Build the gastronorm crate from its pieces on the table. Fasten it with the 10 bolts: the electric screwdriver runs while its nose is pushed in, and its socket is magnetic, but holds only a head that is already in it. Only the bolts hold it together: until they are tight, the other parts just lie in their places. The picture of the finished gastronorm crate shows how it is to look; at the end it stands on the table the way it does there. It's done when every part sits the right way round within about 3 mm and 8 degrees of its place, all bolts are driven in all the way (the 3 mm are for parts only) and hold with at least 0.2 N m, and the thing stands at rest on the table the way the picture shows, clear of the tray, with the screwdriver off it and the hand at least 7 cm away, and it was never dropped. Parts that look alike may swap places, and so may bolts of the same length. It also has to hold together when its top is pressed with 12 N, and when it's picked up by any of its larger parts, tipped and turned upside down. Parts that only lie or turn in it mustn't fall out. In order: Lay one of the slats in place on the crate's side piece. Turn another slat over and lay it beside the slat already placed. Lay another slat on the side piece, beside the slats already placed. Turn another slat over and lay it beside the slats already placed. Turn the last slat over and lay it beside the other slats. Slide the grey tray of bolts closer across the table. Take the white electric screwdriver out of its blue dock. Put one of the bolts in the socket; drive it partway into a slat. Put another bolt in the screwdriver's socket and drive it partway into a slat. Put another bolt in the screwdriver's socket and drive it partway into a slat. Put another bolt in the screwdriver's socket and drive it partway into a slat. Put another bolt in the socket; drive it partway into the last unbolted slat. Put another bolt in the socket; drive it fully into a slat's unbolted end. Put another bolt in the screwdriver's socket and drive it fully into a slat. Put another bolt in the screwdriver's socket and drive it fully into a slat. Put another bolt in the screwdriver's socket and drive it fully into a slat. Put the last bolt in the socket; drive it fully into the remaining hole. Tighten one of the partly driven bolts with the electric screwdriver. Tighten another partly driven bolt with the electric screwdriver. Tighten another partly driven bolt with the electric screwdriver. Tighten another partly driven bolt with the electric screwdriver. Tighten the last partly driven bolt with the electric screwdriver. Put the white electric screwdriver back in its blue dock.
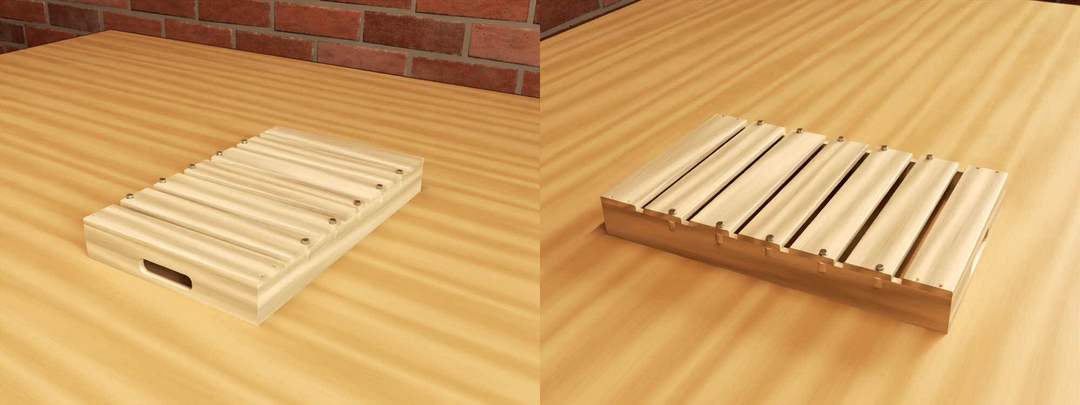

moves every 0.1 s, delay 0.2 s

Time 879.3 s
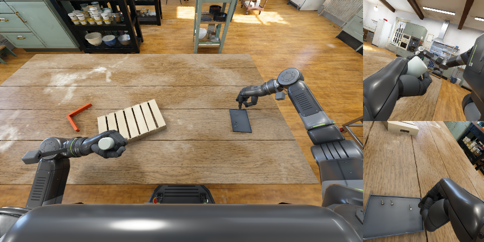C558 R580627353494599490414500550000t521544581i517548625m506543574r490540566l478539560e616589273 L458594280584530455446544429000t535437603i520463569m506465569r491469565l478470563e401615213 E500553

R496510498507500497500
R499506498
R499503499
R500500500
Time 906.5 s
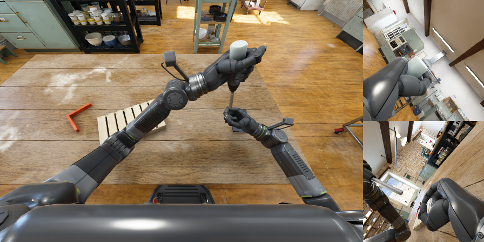C558 R543600319404478481480500598000t518541605i519553607m507545562r490543556l478542551e610611228 L549539312583473451456521413000t535437603i520463569m506465569r491469565l479470563e442608291 E500553

L516511496502498512500
L514511497502499510500
L511510497502499508500
L507510498501499506500
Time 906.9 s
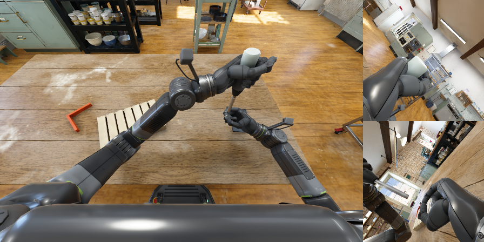C558 R543600319404478481480500598000t518541605i519553607m507545562r490543556l478542551e610611228 L556545310587487453455516412000t535437603i520463569m506465569r491469565l479470563e447608292 E500553

L503508498i502491487
L500506499l499489485
L499504500501500501500
L499502500
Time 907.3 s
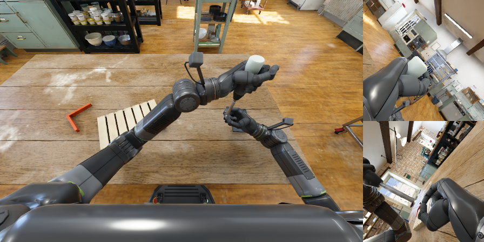C558 R543600319404478481480500598000t518541605i519553607m507545562r490543556l478542551e610611228 L558549310588491453455515412000t535437603i520463569m506465569r491469565l479470563e448609291 E500553

Li501491487r498488489
L499499499
hold
Lm499489491
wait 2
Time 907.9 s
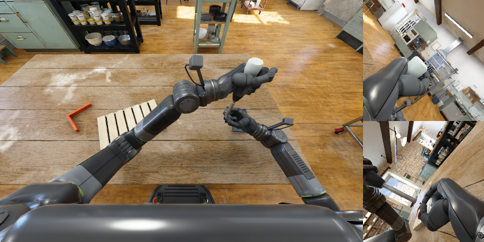C558 R543600319404478481480500598000t518541605i519553607m507545562r490543556l478542551e610611228 L558550310588492453455515412000t535437603i519463569m505465569r491469565l478470563e447609291 E500553

Ll499489484
hold
Li501491487
hold
hold
Ll500489484
hold
hold
hold
hold
Lm500489490r499487490
Li500491487
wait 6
L499500500i501491487
L500502500
L500504500
L499504500
L498504500
L498503500
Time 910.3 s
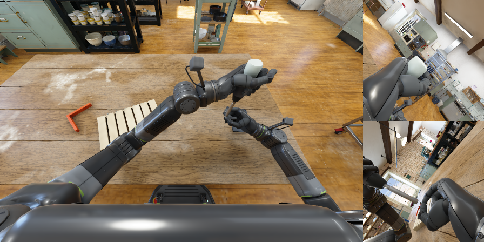C558 R543600319404478481480500598000t518541605i519553607m507545562r490543556l478542551e610611228 L558552310588492453455515412000t535437603i520463569m505465569r491469565l478470563e447609290 E500553

L499501500
L499500500
hold
hold
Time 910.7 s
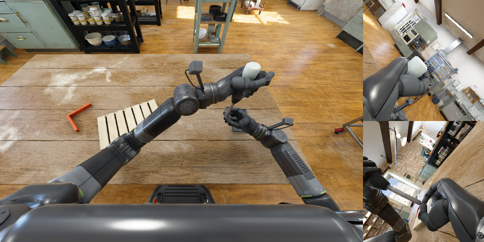C558 R543600319404478481480500598000t518541605i519553607m507545562r490543556l478542551e610611228 L558553310588491453455515412000t535437603i520463569m505465569r491469565l478470563e446610290 E500553

hold
L499497499
L499495499
L499492499r498488489
L499489499
L499487499m500488491
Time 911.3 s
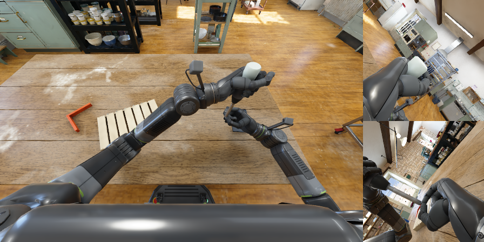C558 R543600319404478481480499598000t518541605i519553607m507545562r490543556l478542551e610611228 L558553310588492453455514412000t535437603i520463569m505465569r491469565l478470563e447609290 E500553

L499489500
Rt501504498i501496499 L499493500
Li502491488l499489484
L499498499
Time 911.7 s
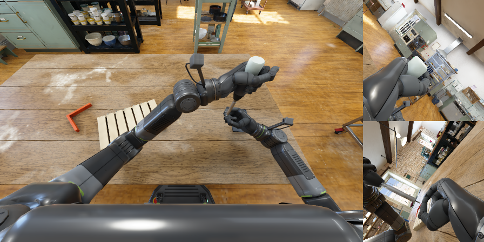C558 R543600319404478481480500598000t518541605i519552606m507545562r490543556l478542551e610611228 L558549310588492453455515412000t535437603i520463569m506465569r491469564l478470563e448608291 E500553

Rt500505497i500496498 L499499500
Rt500506497 Lr499488489
hold
Li501491487m500489490
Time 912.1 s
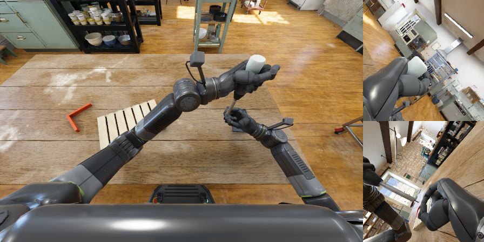C558 R543600319404478481480500598000t518541606i519551607m507545562r490543556l478542551e610611228 L558548310588492453455515412000t535437603i520463569m506465569r491469564l478470563e448608291 E500553

Rt501506497
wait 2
Ri501495498
hold
Lr499488490
Ri501495497
Rt501507496 Li500491487
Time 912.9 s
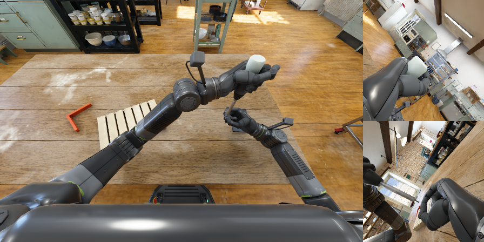C558 R543600319404478481480500598000t518541606i519551607m507545562r490543556l478542551e610611228 L558549310588492453455515412000t535437603i520463569m506465569r491469564l478470563e448608291 E500553

hold
hold
hold
Li501491487
hold
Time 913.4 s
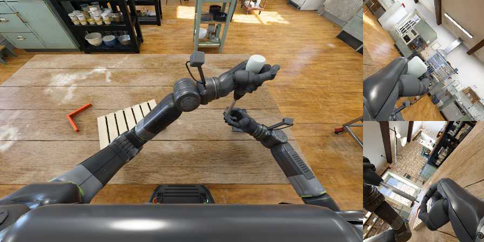C558 R543600319404478481480500598000t518542606i520551607m507545562r490543556l478542551e610611228 L558549310588492453455515412000t535437603i520463569m506465569r491469565l478470563e448608291 E500553

Ll500489484
hold
hold
hold
Lm499489490
Lr498488490
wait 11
Lm500489491
hold
Lr499488489l499489483
hold
hold
hold
hold
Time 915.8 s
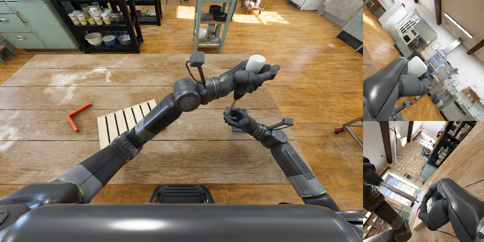C558 R543600319404478481480500598000t518542606i520551607m507545562r490543556l478542551e610611228 L558549310588492453455515412000t535437603i520463569m505465569r491469564l478470563e448608291 E500553

hold
Lm500489490
hold
hold
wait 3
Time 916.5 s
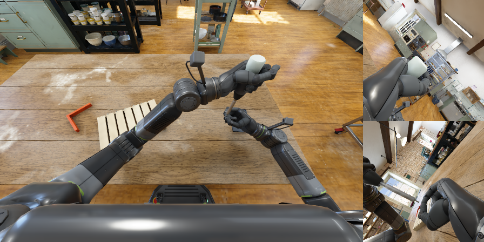C558 R543600319404478481480500598000t518542606i520551607m507545562r490543556l478542551e610611228 L558549310588492453455515412000t535437603i520463569m506465569r491469564l478470563e448608291 E500553

hold
Lr499487490
Ll500489484
hold
R500499500501500499500 L496499499
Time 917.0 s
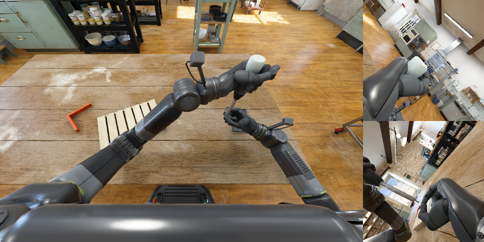C558 R543600319404478481480500598000t518542606i520551607m507545562r490543556l478542551e610611228 L558549310588492453455515412000t535437603i520463569m506465569r491469565l479470563e448608291 E500553

R501500501502499498500 L490501499500501501500
R503502503503498495500t501505497i501496498 L480503499498501502500i502491486e478497503
R506503505505496492500t501506496i501495497 L468505500497502504500e460491507
R508504506508495489500t501506497i501496498m500500501r500500501l500500501 L458506500497502505500e449489505
R510505508510494487500t500502498i500499499m500499505r500498504 L451507499496502505500
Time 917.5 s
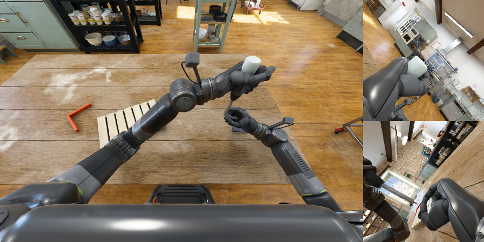C558 R544601319404483478478497598000t518541606i520551607m507545562r490543556l478542551e611609231 L553550310588492453454512412000t535437603i520463569m506465569r491469565l479470563e439607292 E500553

R511506509510493486500t500497500i499504500m500499508r500497508l501498505 L447508497496502504500r498488490
R512505509510493486500t500495500i499506501m499499511r500498505l501498507 L447510497497501503500i501491486e442492484
R512506508510493485500 L447511497499500502500m500488491l499489484
R511506508511493485500t500496500i499504500r500500502l500499504 L446511496500499501500
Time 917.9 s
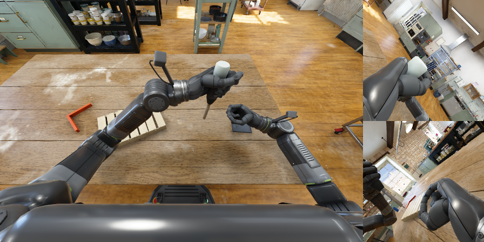C558 R549604322405504469468489594000t518541606i520553607m507544568r490541561l479540554e615606239 L533554310587494451451504413000t535437603i520463569m506465569r491469565l479470563e417604289 E500553

R511506508511493485500t499497500i499503500m500500501l500500502 L445511495501498500500
R511506508510493485500r500500502 L445512494503497499500
R511506508510493486500t500498500i499502500r500500502l500500501 L446511494504496498500i500491487
R510506508511493486500r500500502 L447511493505496497500
